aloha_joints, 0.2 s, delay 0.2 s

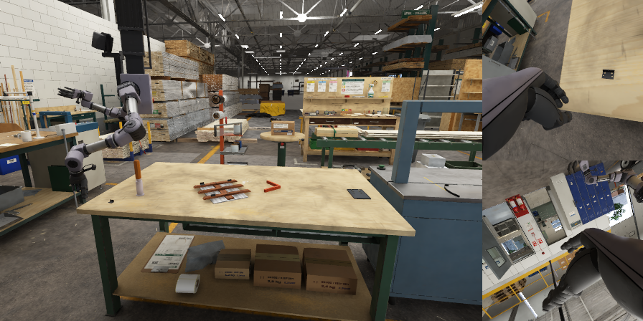R joints 27 48 84 -46 63 -6, 578 -352 1377, 84 37 40, -28 92 -27, 96, tips 15 -12 123, 26 102 126, 5 106 125, -16 106 122, -40 103 103. L joints -22 55 98 75 -68 -79, 282 495 834, -6 24 -97, -20 95 25, 17, tips 15 -31 124, 22 -63 125, 5 -63 125, -11 -40 66, -27 -38 60. Torso joints 553. Base. Camera -157 2006 1384, -27 -93 -26, -96 28 0
[-0.376, 0.951, 1.713, 1.318, -1.180, -1.375, 0.17, 0.015, -0.031, 0.124, 0.022, -0.063, 0.125, 0.005, -0.063, 0.125, -0.011, -0.040, 0.066, -0.027, -0.038, 0.060, 0.470, 0.831, 1.468, -0.801, 1.094, -0.106, 1.00, 0.015, -0.012, 0.123, 0.026, 0.102, 0.126, 0.005, 0.106, 0.125, -0.016, 0.106, 0.122, -0.040, 0.103, 0.103, 0.553, 0.000, 0.000, 0.000]

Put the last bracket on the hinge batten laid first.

[-0.445, 0.949, 1.791, 1.389, -1.391, -1.781, 0.15, 0.015, -0.032, 0.124, 0.022, -0.062, 0.125, 0.005, -0.060, 0.126, -0.011, -0.040, 0.066, -0.027, -0.038, 0.060, 0.470, 0.831, 1.468, -0.802, 1.094, -0.106, 1.00, 0.015, -0.013, 0.123, 0.026, 0.105, 0.124, 0.005, 0.106, 0.125, -0.016, 0.106, 0.122, -0.040, 0.102, 0.103, 0.553, 0.000, 0.000, 0.000]
